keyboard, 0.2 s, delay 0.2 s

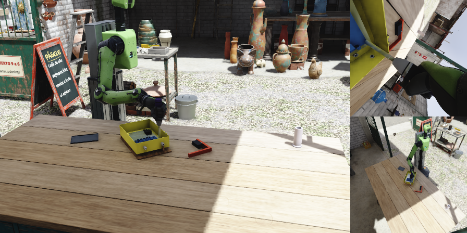R -102 635 1614, 0 12 -99, 99 12 1, 0, tips 36 62 104, 20 35 71, 5 34 71, -9 30 66. Base. Camera 1590, -1 37 93, 100 3 0

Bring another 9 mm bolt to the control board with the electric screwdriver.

-
